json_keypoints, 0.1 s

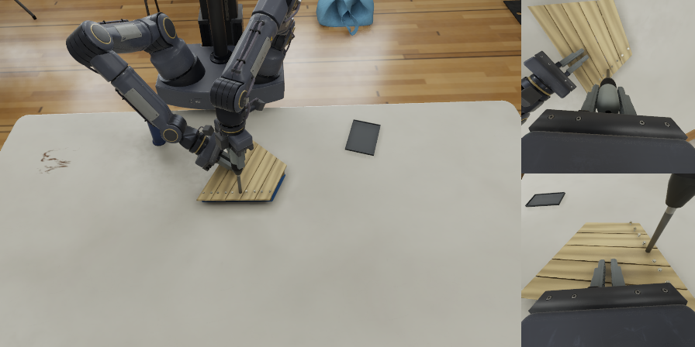R 473 68 48, 21 79 -57, 97 -25 0, 10. L 563 81 185, 0 0 -100, 82 58 0, 33. Base. Camera 1290 173 1011, -63 -2 -77, 1 100 -4
{"right": {"points": [448.1, -27.4, 116.4, 458.4, 71.6, 47.7, 487.4, 64.0, 47.7]}, "left": {"points": [562.8, 81.7, 305.2, 584.3, 96.6, 185.1, 540.9, 66.0, 185.3]}, "base": [0.0, 0.0, 0.000]}

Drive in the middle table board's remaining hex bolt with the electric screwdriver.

{"right": {"points": [448.4, -27.4, 116.1, 458.7, 71.6, 47.3, 487.7, 64.0, 47.2]}, "left": {"points": [562.2, 82.0, 299.3, 580.0, 94.2, 179.3, 544.7, 69.3, 179.3]}, "base": [0.0, -0.2, 0.000]}
